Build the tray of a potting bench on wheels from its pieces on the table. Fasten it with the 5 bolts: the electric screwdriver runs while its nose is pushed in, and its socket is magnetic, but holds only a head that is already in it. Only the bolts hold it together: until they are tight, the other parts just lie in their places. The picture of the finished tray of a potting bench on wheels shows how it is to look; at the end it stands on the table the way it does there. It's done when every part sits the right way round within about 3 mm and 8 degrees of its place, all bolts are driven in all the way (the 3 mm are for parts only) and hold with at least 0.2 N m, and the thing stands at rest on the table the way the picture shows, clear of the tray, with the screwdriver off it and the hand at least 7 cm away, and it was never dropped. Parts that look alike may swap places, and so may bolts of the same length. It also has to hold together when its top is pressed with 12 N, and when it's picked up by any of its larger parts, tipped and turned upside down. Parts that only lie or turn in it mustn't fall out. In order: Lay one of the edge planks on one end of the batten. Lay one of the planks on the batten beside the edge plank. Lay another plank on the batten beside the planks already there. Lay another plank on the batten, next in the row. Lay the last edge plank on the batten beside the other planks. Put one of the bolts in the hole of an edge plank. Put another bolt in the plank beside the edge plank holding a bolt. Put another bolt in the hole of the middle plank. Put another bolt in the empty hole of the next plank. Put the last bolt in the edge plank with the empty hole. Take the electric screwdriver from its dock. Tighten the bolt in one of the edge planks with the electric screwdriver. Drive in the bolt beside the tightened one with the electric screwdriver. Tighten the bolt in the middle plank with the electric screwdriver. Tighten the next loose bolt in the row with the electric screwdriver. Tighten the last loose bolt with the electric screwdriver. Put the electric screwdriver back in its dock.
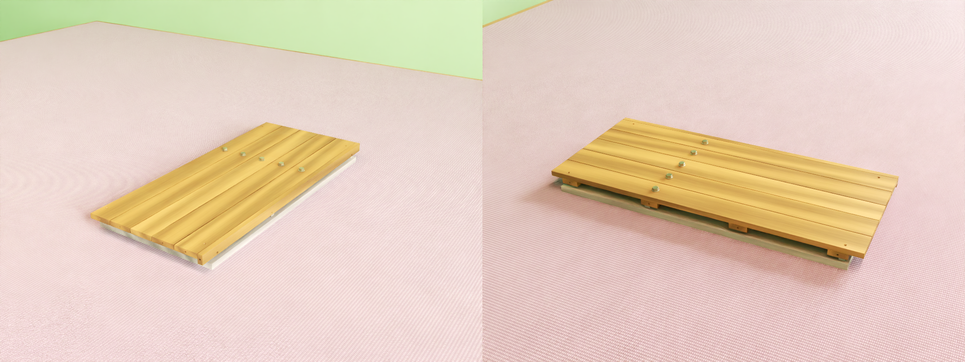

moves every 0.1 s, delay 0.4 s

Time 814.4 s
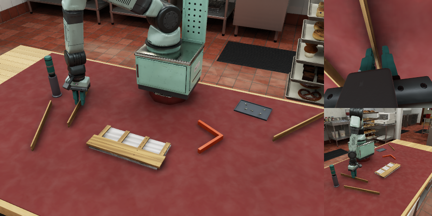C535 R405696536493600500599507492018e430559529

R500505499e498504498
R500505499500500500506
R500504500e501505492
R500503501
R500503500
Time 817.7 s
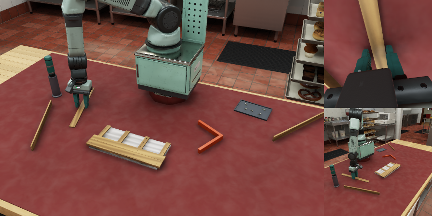C535 R406700536492600500599508492029e428562529

hold
R500500500500500500497
hold
R500500500500500500497
R500500500500500500497
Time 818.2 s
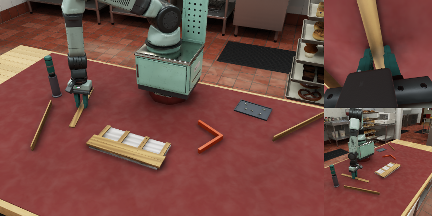C535 R406700536493600500599507492024e428562529

R500500500500500500497
R500500500500500500497
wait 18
R500498500
R500489500e506491500
R499480498
R498472492500498500497
R497469483500495500500
R494471469500491500500
R493477458500487500500
R496482451500485500500
R503486449500483500500
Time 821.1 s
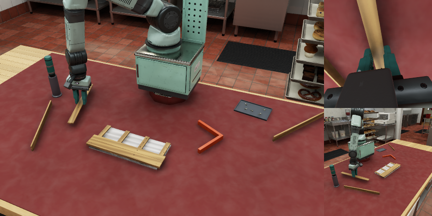C535 R406691534492600500600508494024e438555522

R513490448500482500500
R522494450500481500500
R529498453500481500500
R533500456500481500500
R535500459500482500500
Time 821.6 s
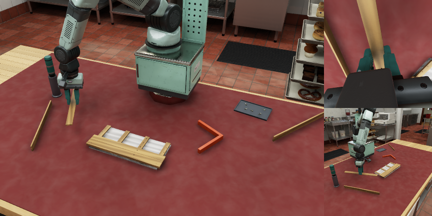C535 R406680508493600498597507522024e454553506

R537499460500482500500
R540499461499481500500
R543500464499481500500
R544501469500482500500
R546501472500482500500
